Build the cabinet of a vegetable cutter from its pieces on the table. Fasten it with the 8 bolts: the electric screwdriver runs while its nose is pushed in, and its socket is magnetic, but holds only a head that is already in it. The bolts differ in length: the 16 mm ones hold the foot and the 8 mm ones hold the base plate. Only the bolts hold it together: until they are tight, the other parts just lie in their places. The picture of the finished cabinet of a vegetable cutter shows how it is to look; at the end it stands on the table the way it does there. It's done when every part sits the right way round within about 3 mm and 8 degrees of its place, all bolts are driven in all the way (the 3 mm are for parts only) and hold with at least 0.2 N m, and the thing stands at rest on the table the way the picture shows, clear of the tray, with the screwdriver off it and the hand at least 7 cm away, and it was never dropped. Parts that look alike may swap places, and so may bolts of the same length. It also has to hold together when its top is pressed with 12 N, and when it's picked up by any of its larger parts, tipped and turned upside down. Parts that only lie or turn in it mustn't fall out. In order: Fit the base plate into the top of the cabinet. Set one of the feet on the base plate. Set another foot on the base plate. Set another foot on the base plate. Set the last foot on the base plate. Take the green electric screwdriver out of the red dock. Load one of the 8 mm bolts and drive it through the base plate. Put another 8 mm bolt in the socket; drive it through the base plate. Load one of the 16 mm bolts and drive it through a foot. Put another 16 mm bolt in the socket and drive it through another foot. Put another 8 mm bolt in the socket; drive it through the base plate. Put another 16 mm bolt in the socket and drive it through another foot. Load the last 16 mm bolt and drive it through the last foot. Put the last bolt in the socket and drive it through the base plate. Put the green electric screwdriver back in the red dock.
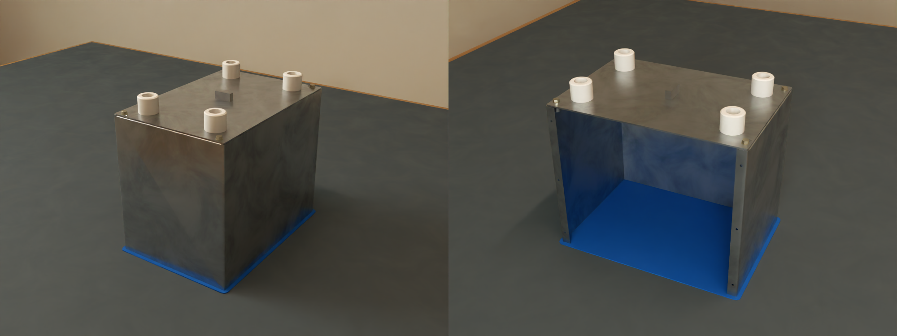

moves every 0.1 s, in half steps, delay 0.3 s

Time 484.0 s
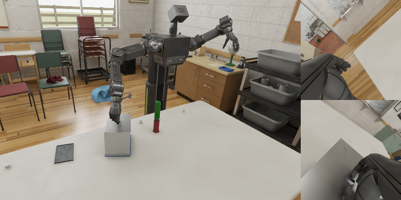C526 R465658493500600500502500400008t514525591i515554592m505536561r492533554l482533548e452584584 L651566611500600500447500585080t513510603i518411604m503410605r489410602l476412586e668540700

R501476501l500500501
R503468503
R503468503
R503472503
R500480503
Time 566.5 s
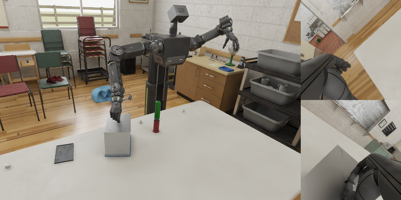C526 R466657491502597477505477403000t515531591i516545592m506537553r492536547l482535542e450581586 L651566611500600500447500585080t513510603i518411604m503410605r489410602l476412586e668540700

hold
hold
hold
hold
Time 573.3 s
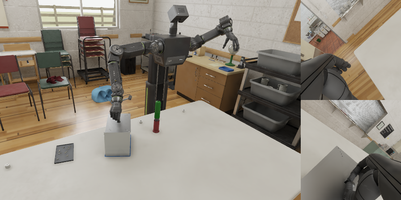C526 R466657491503597475505474403000t515531591i516545592m506537553r492536547l482535542e449580587 L651566611500600500447500585080t513510603i518411604m503410605r489410602l476412586e668540700

R500498503513500501500
hold
R499496504500500500500
R499496504492500500500
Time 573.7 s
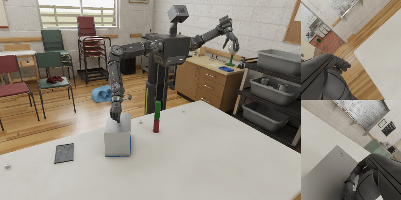C526 R466657491502598479504479402000t515531591i516545592m506537553r492536547l482535542e450580586 L651566611500600500447500585080t513510603i518411604m503410605r489410602l476412586e668540700

R499494504487500499500
R500494503487498499500
R500494503490498499500
hold
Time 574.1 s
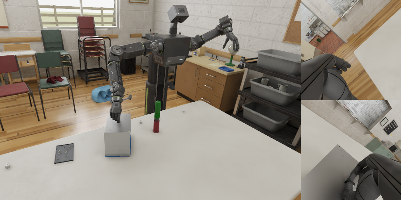C526 R466657491502598479504479402000t515531591i516545592m506537553r492536547l482535542e450581586 L651566611500600500447500585080t513510603i518411604m503410605r489410602l476412586e668540700

R500496503494500500500
R501498504500500500500
hold
hold
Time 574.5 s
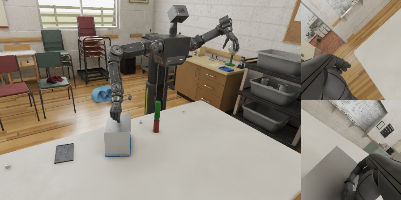C526 R466657491503597475504475403000t515530591i516545592m506537553r492536547l482535542e450580586 L651566611500600500447500585080t513510603i518411604m503410605r489410602l476412586e668540700

hold
R500498503500500500500
hold
hold
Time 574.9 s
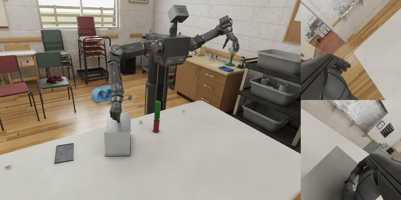C526 R466657491503597475504475403000t515530591i516545592m506537553r492536547l482535542e449580586 L651566611500600500447500585080t513510603i518411604m503410605r489410602l476412586e668540700

hold
hold
hold
hold
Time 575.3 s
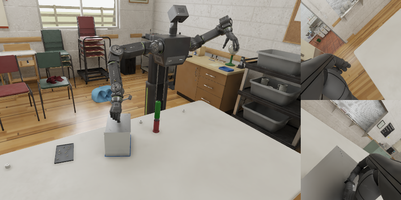C526 R466657491503597476504476403000t515530591i516545592m506537553r492536547l482535542e450580586 L651566611500600500447500585080t513510603i518411604m503410605r489410602l476412586e668540700

hold
hold
hold
hold
hold
hold
Ri504485487
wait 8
R500498503501500501500
R500496503504500501500
R499498501510502501500
R500498503513500501500
R501498504511500500500
hold
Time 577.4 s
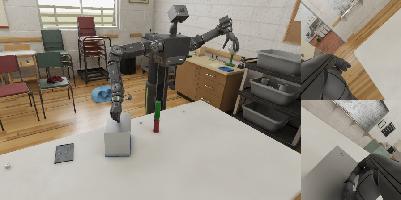C526 R466657491502597477504477403000t515530591i516545592m506537553r492536547l482535542e450580586 L651566611500600500447500585080t513510603i518411604m503410605r489410602l476412586e668540700

R500498503496500499500
R500496506490500499500
R500496506487500499500
R501494504487500499500
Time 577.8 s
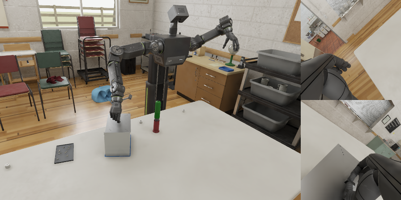C526 R466657491502599483504483401000t515531591i516545591m506537553r492536547l482535542e450581586 L651566611500600500447500585080t513510603i518411604m503410605r489410602l476412586e668540700

hold
hold
hold
hold
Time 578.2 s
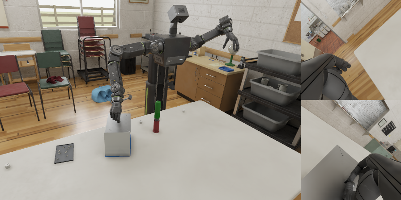C526 R466657491502598478504478403000t514531591i516545591m506537553r492536547l482535542e450580586 L651566611500600500447500585080t513510603i518411604m503410605r489410602l476412586e668540700

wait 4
R501496504
hold
hold
hold
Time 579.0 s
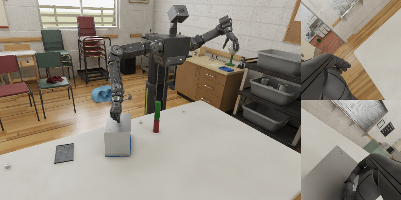C526 R466657491502597476503476403000t514530591i516545592m506537553r492536547l482535542e450580586 L651566611500600500447500585080t513510603i518411604m503410605r489410602l476412586e668540700

hold
hold
hold
hold
hold
hold
hold
hold
hold
Rt503516491
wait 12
R501496504500500500500
hold
R500496503503500500500
R500496503507500501500
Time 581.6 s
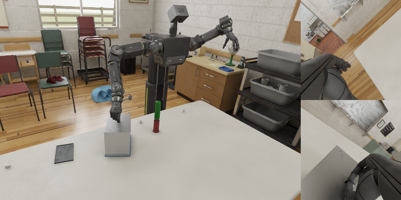C526 R466657491502597476503476403000t514531591i516545592m506537553r492536547l482535542e450580586 L651566611500600500447500585080t513510603i518411604m503410605r489410602l476412586e668540700

R500498503511500503500
R501498504i504485488
R501498504503500500500
R501496504494500500500
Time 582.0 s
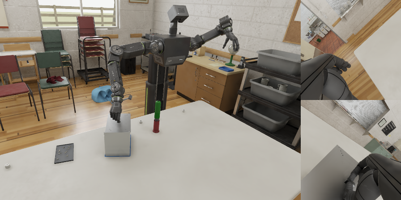C526 R466657491502598479503479402000t514531591i516545592m506537553r492536547l482535542e450580586 L651566611500600500447500585080t513510603i518411604m503410605r489410602l476412586e668540700

R501496504490500499500
R501496504487500499500
R501496504487500499500
hold
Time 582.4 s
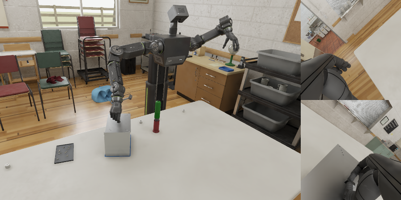C526 R466657491501598480503480402000t514531591i516545592m506537553r492536547l482535542e450581586 L651566611500600500447500585080t513510603i518411604m503410605r489410602l476412586e668540700

hold
R500496503
hold
hold
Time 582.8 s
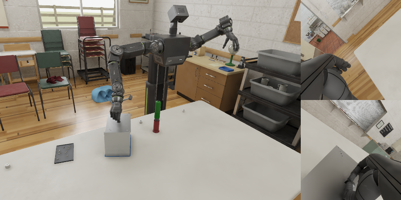C526 R466657491502597475503475403000t514531591i516545592m506537553r492536547l482535542e450580586 L651566611500600500447500585080t513510603i518411604m503410605r489410602l476412586e668540700

hold
hold
hold
hold
hold
hold
hold
hold
hold
hold
hold
Rt503516490
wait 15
R500496503500500500500
R500496503503500500500
R499496501507500501500
R499496501513500501500
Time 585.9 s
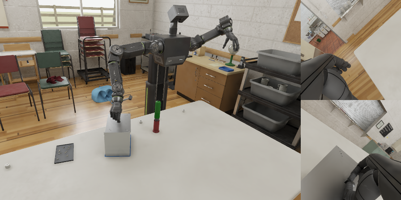C526 R466657491502597475503475403000t514531591i516545592m506537553r492536547l482535542e449580586 L651566611500600500447500585080t513510603i518411604m503410605r489410602l476412586e668540700

hold
hold
R499496504497500500500
R499496504490500499500
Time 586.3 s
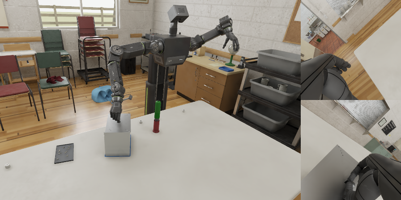C526 R466657491501598480503480402000t515531591i516545592m506537553r492536547l482535542e450581586 L651566611500600500447500585080t513510603i518411604m503410605r489410602l476412586e668540700

R499494504487500499500
R499494504487500499500
R499494504490500499500
R500498503500500500500
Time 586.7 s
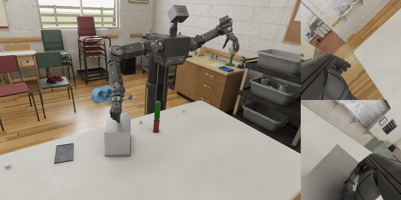C526 R466657491501598479503479402000t515531591i516545592m506537553r492536547l482535542e450581586 L651566611500600500447500585080t513510603i518411604m503410605r489410602l476412586e668540700

hold
hold
hold
hold
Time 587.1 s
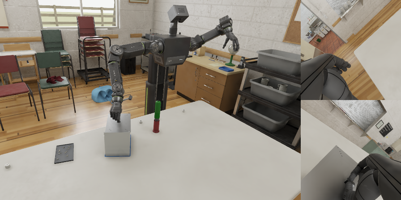C526 R466657491502597476503476403000t515531591i516545592m506537553r492536547l482535542e450580586 L651566611500600500447500585080t513510603i518411604m503410605r489410602l476412586e668540700

R500498503500500500500
hold
hold
hold
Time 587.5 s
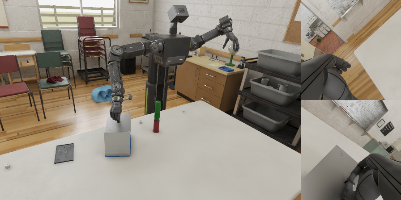C526 R466657491501597477503477403000t515531591i516545592m506537553r492536547l482535542e450580586 L651566611500600500447500585080t513510603i518411604m503410605r489410602l476412586e668540700

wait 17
R500498503501500501500
R500498503504500501500
R500500503508500500500
R500500503510500498500
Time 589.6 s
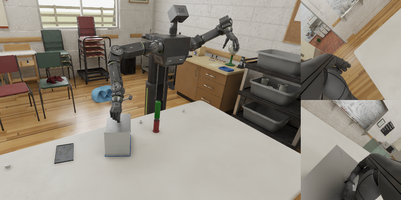C526 R466657491501597477503477403000t515531591i516545592m506537553r492536547l482535542e450580586 L651566611500600500447500585080t513510603i518411604m503410605r489410602l476412586e668540700

hold
R500498503497500500500
R500498503490500499500
R500496503484500499500
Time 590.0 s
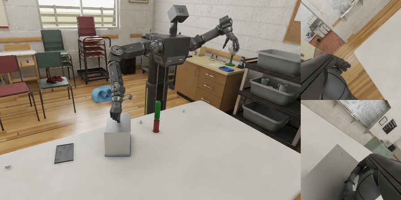C526 R466657491501598480503480402000t515531591i516545592m506537553r492536547l482535542e450581586 L651566611500600500447500585080t513510603i518411604m503410605r489410602l476412586e668540700

hold
R500496503490498499500
hold
R500496503
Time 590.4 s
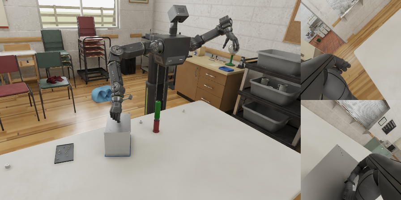C526 R466657491501598479502479402000t515531591i516545592m506537553r492536547l482535542e450581586 L651566611500600500447500585080t513510603i518411604m503410605r489410602l476412586e668540700

hold
hold
Rt502516490
hold
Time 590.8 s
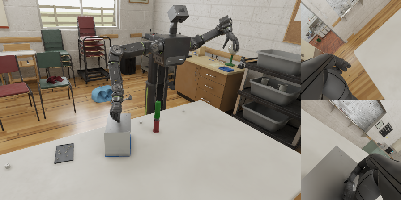C526 R466657491502597475503474403000t515531591i516545592m506537553r492536547l482535542e449580586 L651566611500600500447500585080t513510603i518411604m503410605r489410602l476412586e668540700

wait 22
R500496503500500500500
R500496503503500500500
R499496501506502500500
R499498501510502501500
R500498503513500501500
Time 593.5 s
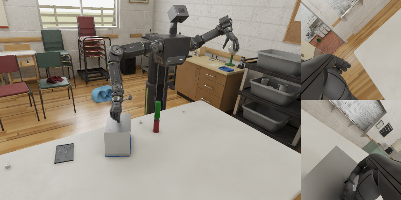C526 R466657491502597475503475403000t515531591i516545592m506537553r492536547l482535542e449580586 L651566611500600500447500585080t513510603i518411604m503410605r489410602l476412586e668540700

hold
R500498503503498500500
R499498504494500500500
R499496504489500500500
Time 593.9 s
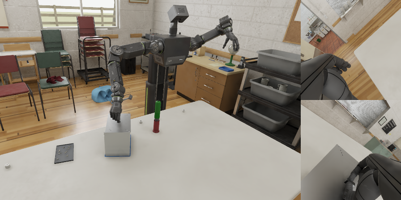C526 R466657491502598481502481402000t515531591i516545592m506537553r492536547l482535542e450581586 L652566611500600500447500585080t513510603i518411604m503410605r489410602l476412586e668540700

R499496504487500499500
R499496504489498497500
hold
hold
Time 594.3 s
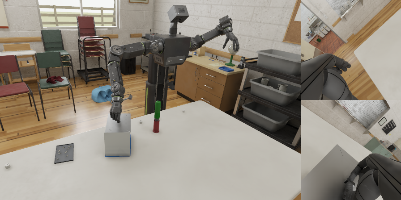C526 R466657491501598478503478402000t515531591i516545592m506537553r492536547l482535542e450581586 L652566611500600500447500585080t513510603i518411604m503410605r489410602l476412586e668540700

R500496503497500500500
hold
hold
hold
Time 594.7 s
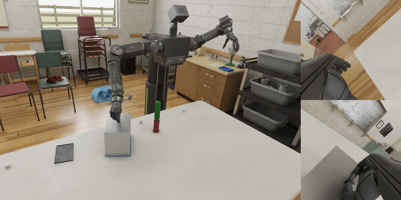C526 R466657491503597475503475403000t515531591i516545592m506537553r492536547l482535542e450580586 L651566611500600500447500585080t513510603i518411604m503410605r489410602l476412586e668540700

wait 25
R500496503500500500500
R500496503503500500500
R499496501507502501500
R499496501513500501500
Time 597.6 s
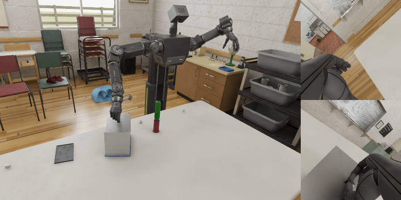C526 R466657491502597475503474403000t515531591i516545592m506537553r492536547l482535542e449580587 L651566611500600500447500585080t513510603i518411604m503410605r489410602l476412586e668540700

R500496503513500501500
hold
R499496504499500501500
R499494504492500500500
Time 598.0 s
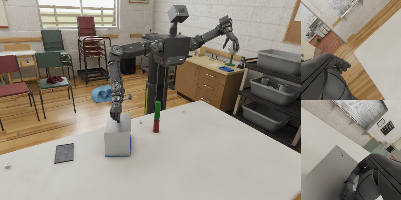C526 R466657491502598478502478402000t515531591i516545592m506537553r492536547l482535542e450581586 L651566611500600500447500585080t513510603i518411604m503410605r489410602l476412586e668540700

R499494504487500499500
R501494504487500499500
R501494504490498499500
R501494504493498499500
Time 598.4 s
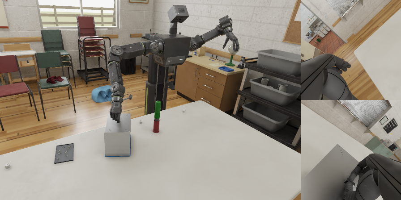C526 R466657491501598480503480402000t515531591i516545592m506537553r492536547l482535542e450581586 L651566611500600500447500585080t513510603i518411604m503410605r489410602l476412586e668540700

hold
hold
hold
hold
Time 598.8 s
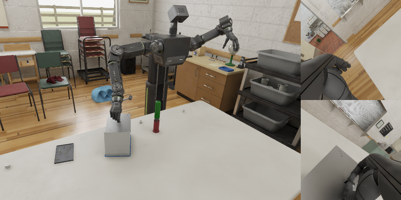C526 R466657491502597475503475403000t515531591i516545592m506537553r492536547l482535542e449580586 L651566611500600500447500585080t513510603i518411604m503410605r489410602l476412586e668540700

hold
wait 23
R500494503500500500500
R500496503503500500500
R499496501507502501500
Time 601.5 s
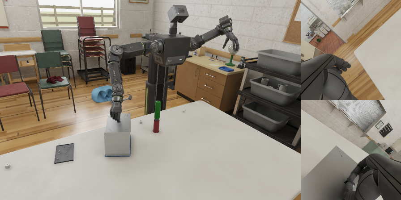C526 R466657491503597474503474403000t515531591i516545592m506537553r492536547l482535542e449580587 L651566611500600500447500585080t513510603i518411604m503410605r489410602l476412586e668540700

R499498501511502503500
R500498503513500501500
R500498503
R500498503503498500500
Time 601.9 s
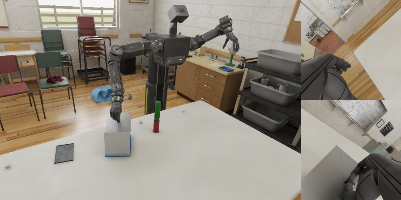C526 R466657491502597477502477403000t515531591i516545592m506537553r492536547l482535542e450580586 L651566611500600500447500585080t513510603i518411604m503410605r489410602l476412586e668540700

R500496503494500500500
R500496503489500500500
R500494503487500499500
R500494503487500499500
